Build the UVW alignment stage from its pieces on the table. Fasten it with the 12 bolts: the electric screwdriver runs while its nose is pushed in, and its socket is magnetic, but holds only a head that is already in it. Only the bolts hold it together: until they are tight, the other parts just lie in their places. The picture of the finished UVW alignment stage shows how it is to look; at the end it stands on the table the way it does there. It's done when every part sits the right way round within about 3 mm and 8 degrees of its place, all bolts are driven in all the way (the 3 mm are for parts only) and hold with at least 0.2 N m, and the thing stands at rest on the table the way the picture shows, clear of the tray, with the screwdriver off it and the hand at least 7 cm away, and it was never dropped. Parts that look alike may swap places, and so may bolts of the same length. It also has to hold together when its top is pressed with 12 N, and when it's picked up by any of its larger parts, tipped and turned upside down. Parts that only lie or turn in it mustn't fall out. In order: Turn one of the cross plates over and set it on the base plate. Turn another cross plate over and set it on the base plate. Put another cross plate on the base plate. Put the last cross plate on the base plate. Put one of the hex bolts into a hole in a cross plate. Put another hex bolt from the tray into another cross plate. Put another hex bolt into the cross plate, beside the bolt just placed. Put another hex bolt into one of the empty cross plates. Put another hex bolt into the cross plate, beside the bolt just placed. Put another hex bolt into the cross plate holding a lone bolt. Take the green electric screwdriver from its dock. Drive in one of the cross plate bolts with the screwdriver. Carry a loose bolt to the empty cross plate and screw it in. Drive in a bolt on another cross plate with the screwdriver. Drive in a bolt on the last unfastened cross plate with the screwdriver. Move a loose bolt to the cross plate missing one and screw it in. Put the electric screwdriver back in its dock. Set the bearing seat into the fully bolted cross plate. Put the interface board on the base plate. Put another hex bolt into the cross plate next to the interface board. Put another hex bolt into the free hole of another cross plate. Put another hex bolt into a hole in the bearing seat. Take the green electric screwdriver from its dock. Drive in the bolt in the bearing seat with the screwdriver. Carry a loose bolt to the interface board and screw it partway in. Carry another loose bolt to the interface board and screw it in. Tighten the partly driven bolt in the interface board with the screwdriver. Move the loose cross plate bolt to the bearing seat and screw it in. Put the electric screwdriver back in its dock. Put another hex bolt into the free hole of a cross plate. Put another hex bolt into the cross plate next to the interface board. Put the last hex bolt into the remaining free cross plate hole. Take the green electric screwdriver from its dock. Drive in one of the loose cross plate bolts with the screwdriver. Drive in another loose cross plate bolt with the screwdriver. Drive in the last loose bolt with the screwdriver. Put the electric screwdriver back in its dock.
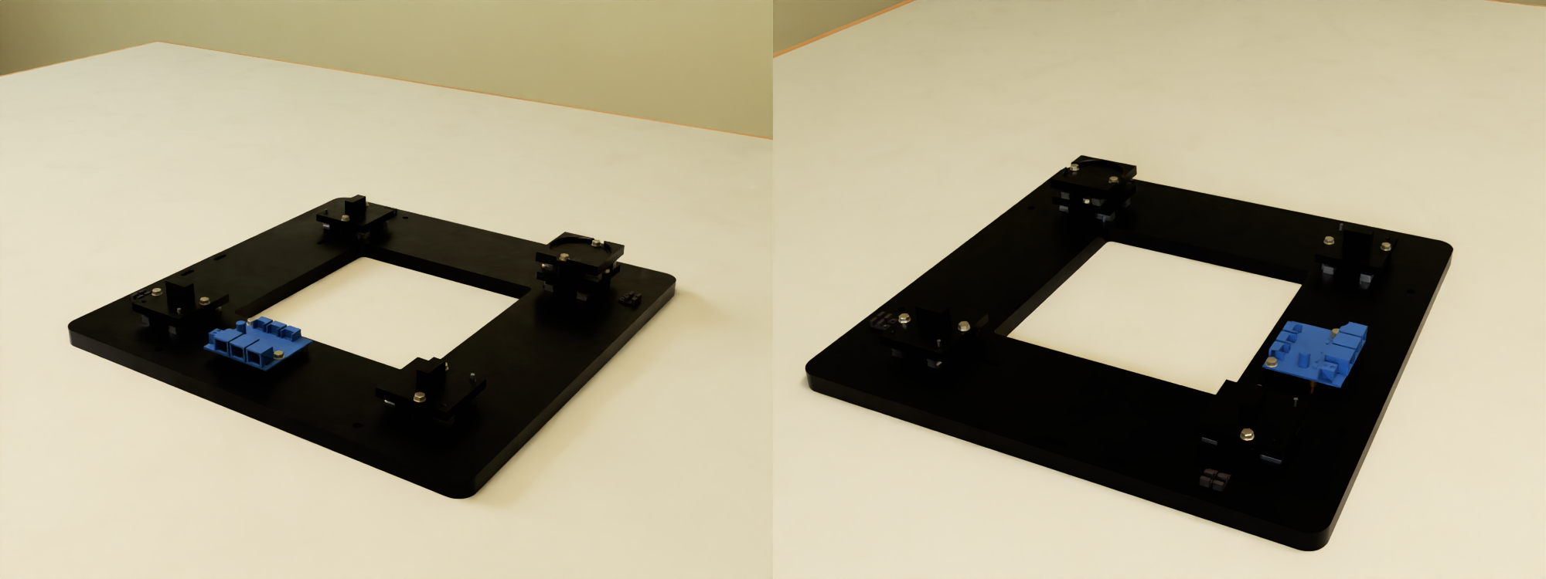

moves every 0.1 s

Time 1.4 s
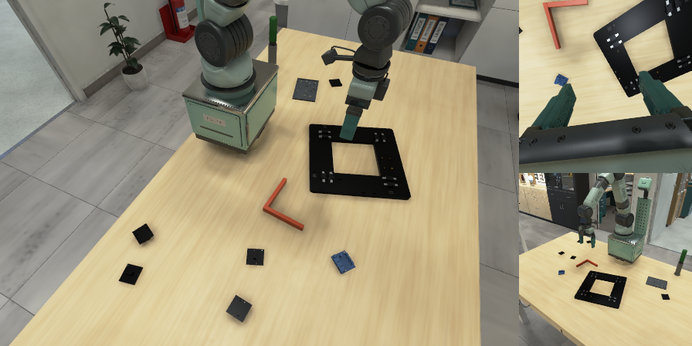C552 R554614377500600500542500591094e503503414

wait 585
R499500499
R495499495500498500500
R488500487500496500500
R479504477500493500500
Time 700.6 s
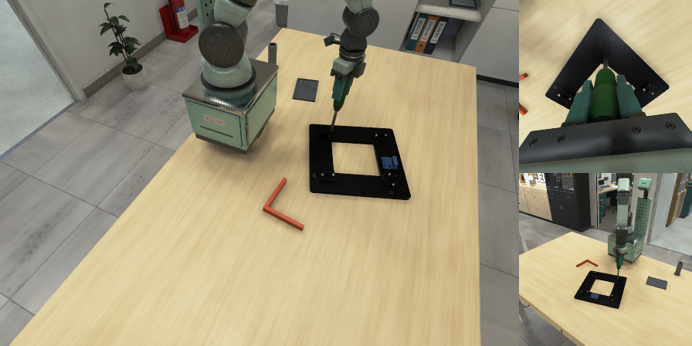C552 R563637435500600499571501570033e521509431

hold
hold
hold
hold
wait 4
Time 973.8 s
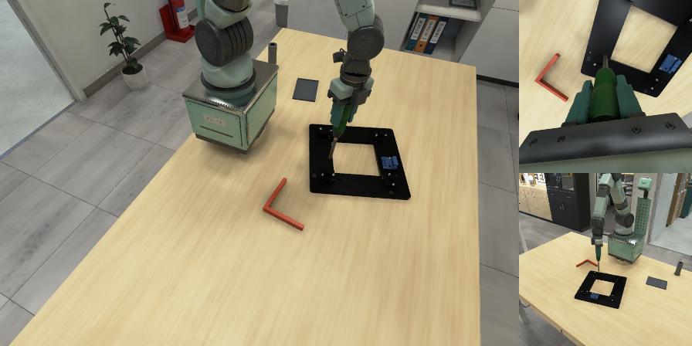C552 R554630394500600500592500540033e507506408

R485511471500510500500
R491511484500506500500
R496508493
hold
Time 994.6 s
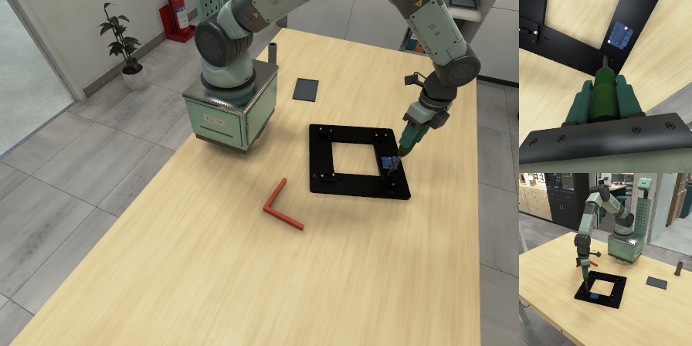C552 R602639386500600500588500547033e538532397

hold
hold
R499504500500500500500
hold
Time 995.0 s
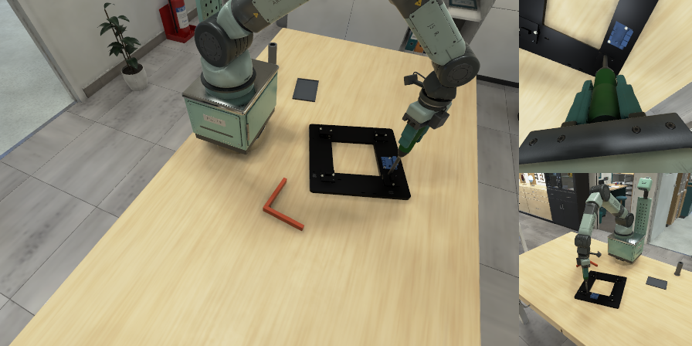C552 R602639386500600500588500547033e538531397

hold
R500505500
hold
R499504500
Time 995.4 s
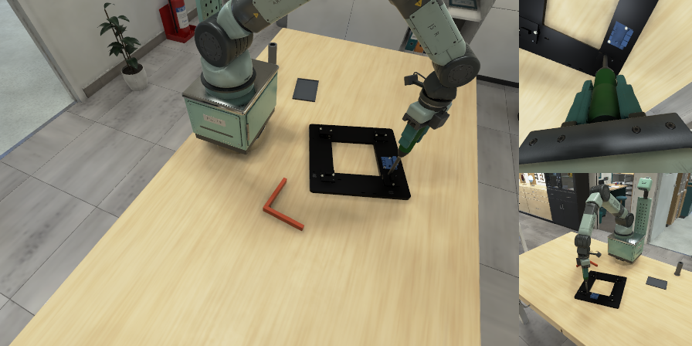C552 R602640386500600500588500547033e538532397

hold
R499504500
R500505500
hold
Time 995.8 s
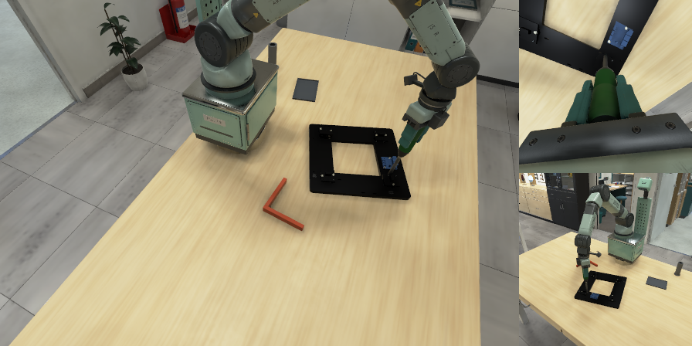C552 R602640386500600500588500547033e538532397

hold
hold
R499505500
hold
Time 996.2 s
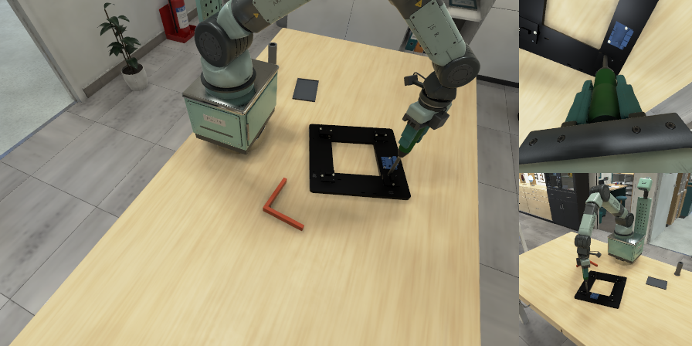C552 R602640386500600500588500547033e538532397

hold
hold
R500505500
hold
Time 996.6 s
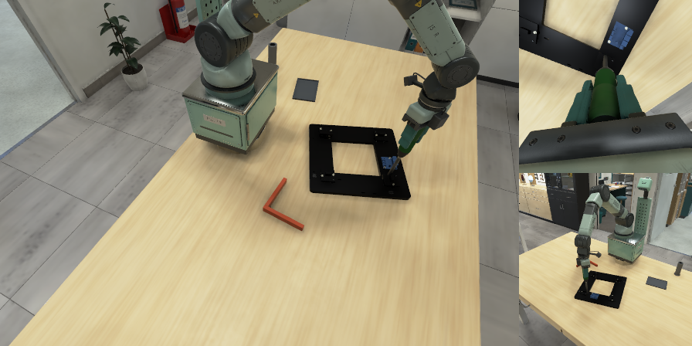C552 R602640386500600500588500547033e538532397

hold
hold
hold
hold
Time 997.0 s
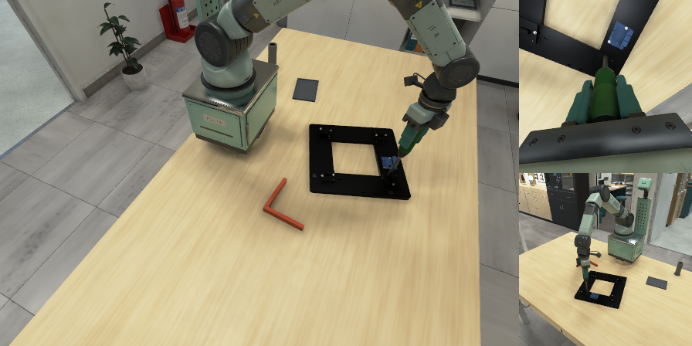C552 R602640386500600500588500547033e538532397

hold
R499505499
hold
hold
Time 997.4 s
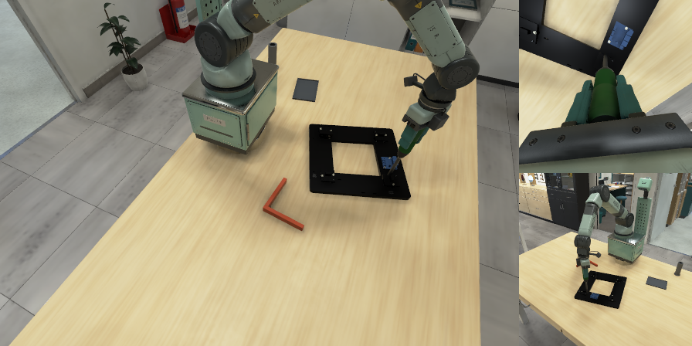C552 R602640385500600500588500547033e538532397

hold
R500504500
hold
hold
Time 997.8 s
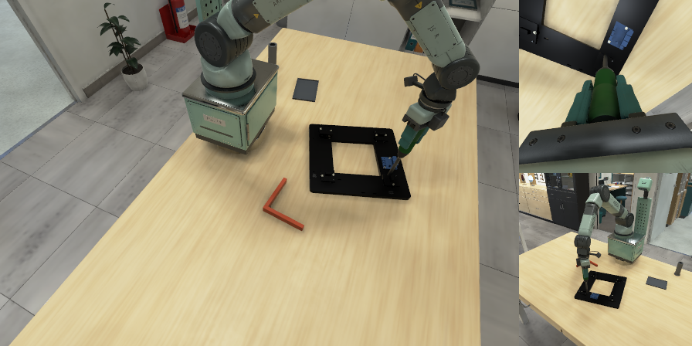C552 R602640386500600500588500547033e539532397

R499504500
hold
hold
hold
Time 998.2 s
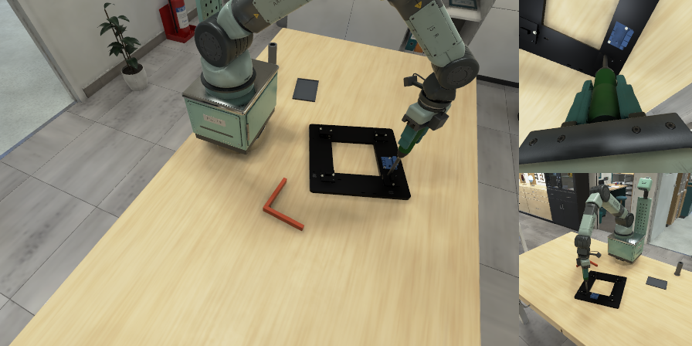C552 R602640386500600500588500547033e538532397

hold
hold
hold
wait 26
R500499500
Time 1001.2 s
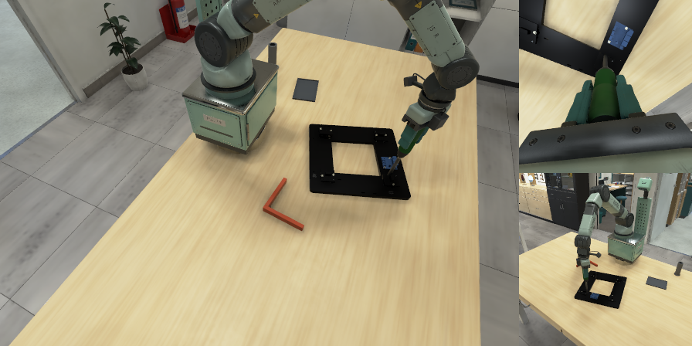C552 R602640386500600500588500547033e538532397

R499493500
R499485508500499500500
R500477521500497500500
R501478534500494500500e494486515
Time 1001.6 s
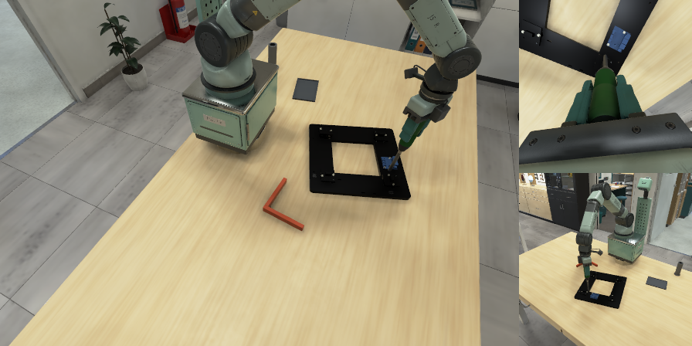C552 R602635390500600500587500549033e536528400

R500486541499492500500
R500491545500492500500
R501493547500492500500
R502496547500492500500
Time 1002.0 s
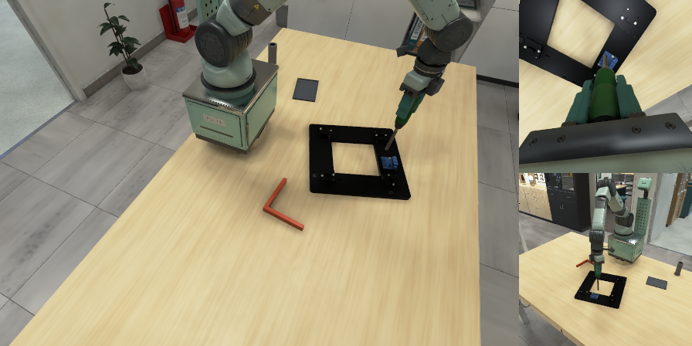C552 R603630408501600500581500559033e536524408

R502499547500492500500
R502504544500492500500
R501508536500493500500
R500510524
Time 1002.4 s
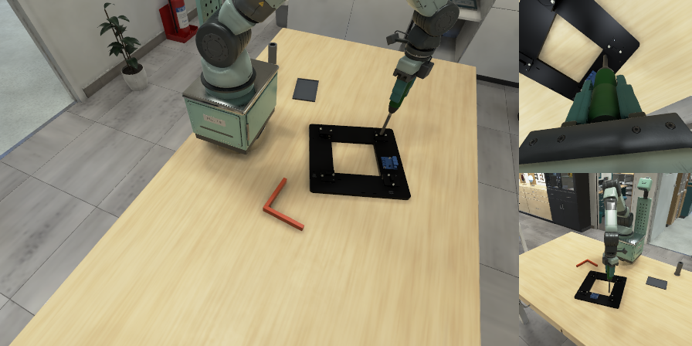C552 R604632426501600499574500568033e539524416

R500510512500498500500
R500507503
hold
hold
